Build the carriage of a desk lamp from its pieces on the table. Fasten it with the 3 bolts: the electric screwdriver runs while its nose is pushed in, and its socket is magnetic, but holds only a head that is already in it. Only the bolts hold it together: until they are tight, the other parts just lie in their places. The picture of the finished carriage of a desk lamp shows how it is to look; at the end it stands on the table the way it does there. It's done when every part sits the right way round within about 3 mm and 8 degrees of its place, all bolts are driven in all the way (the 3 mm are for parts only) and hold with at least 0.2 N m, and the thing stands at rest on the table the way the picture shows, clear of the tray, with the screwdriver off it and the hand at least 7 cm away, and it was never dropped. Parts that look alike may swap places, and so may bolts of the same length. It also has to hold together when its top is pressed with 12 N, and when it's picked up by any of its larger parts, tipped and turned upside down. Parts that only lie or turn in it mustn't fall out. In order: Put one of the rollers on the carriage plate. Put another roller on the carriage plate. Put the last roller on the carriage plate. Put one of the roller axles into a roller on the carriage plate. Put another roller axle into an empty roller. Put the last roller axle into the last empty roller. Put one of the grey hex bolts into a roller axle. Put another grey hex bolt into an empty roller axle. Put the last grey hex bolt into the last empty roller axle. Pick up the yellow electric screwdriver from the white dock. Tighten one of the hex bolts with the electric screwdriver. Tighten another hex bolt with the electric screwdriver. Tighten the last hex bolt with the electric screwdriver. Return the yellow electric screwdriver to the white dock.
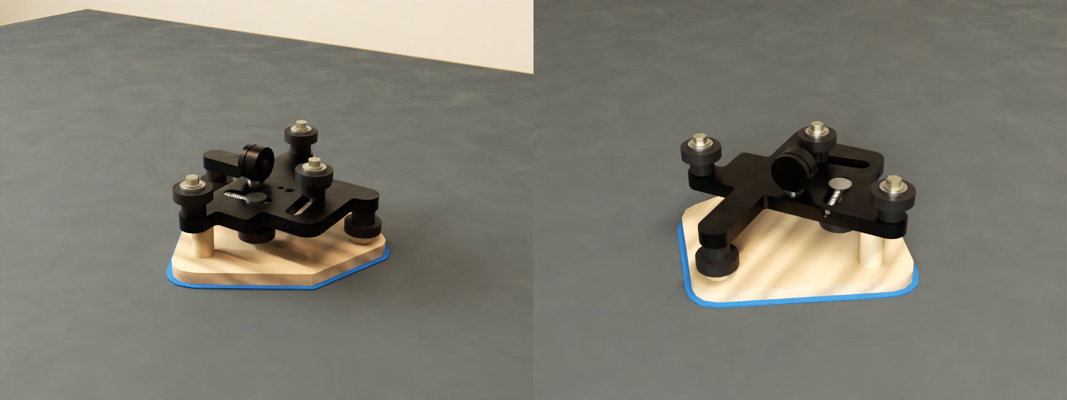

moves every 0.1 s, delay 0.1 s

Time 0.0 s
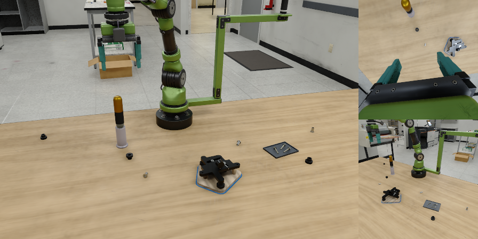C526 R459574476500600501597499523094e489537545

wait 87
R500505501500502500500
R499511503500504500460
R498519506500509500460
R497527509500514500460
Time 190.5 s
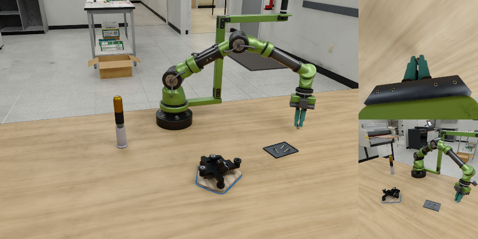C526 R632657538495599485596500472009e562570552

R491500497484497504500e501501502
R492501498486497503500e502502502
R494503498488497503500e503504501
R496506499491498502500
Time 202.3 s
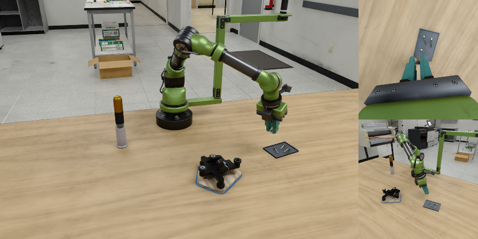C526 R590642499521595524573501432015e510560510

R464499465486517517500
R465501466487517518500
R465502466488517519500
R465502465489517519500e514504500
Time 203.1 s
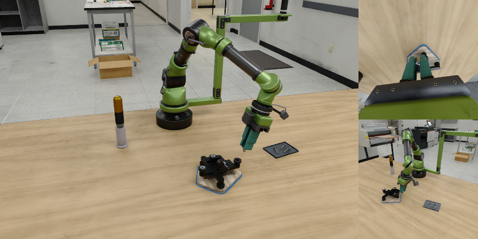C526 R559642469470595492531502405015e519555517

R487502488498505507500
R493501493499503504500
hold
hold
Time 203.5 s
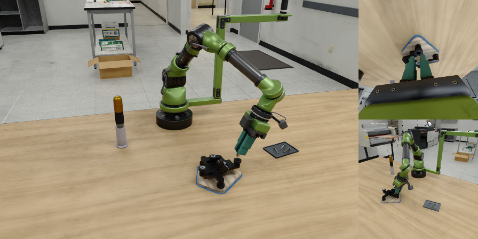C526 R554643465461592492524501403015e522558515

R500500500500500500500
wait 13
R500503500
R500505500
R500506500
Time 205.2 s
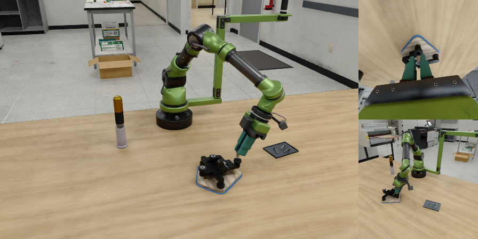C526 R554644465461592492524501403015e522558515

R500506499
R500505499
R500504500
R500503500
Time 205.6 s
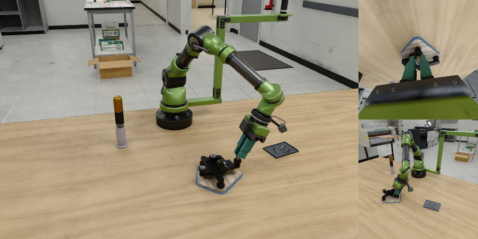C526 R554646464461591492524501403015e523560514

R500502500
R500502500
R500503500
R501504500
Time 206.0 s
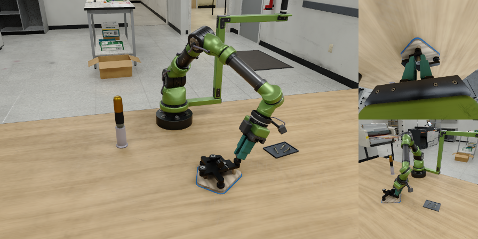C526 R554647464461591492524501403015e523560514

R501504500
R500503500
R500503500
hold
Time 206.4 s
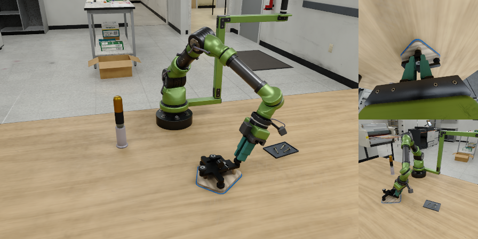C526 R554649464461591492524501403015e523561513

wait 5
R500500500500500500515
R500500500500500500509
hold
hold
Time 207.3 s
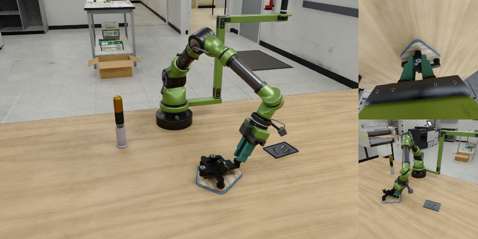C526 R554649464461592492524501403020e523561513

hold
hold
hold
R500500500500500500504
hold
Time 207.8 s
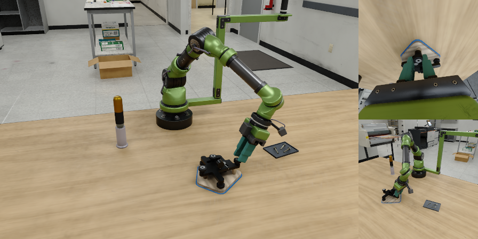C526 R554649464461591492524501403024e523561513

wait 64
R500497500
R500493499
R503487501500498499503
R509481506501494498500
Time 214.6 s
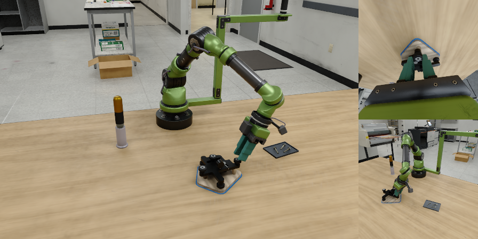C526 R554648464461592492524501403024e523560514

R519479514502488495500
R531482523503481492500e493486512
R538487528504476491503
R540491530505475491503
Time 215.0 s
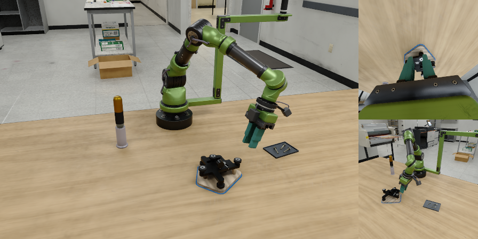C526 R565639472472595487546501411024e521555518

R541494531506475491503
R542497531507474491497
R541499529508475492500e505506495
R540502527508477494500
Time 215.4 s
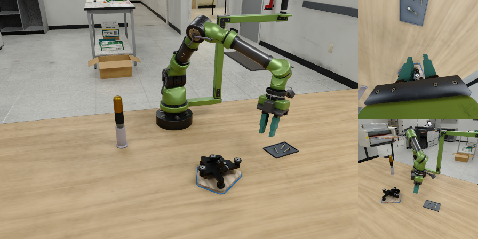C526 R583637485490599489577500436027e522553521

R535503524507480495500
R528502520506484496500
R520502514505488497500
R513501510503493498500
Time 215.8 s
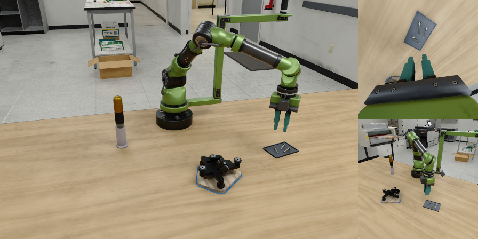C526 R598637495499600498592500460022e526557519

R507501506501496499500
hold
hold
hold
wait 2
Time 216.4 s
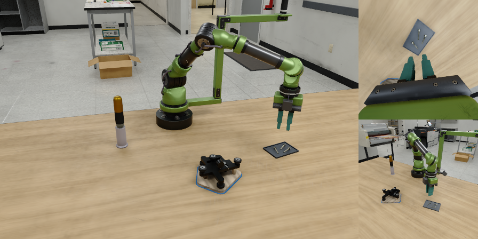C526 R600638497500600500594500465022e528559518

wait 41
R500500500501497500500
R500500501502494500500
R500501502504489499500
R500502502505483499500e497508490
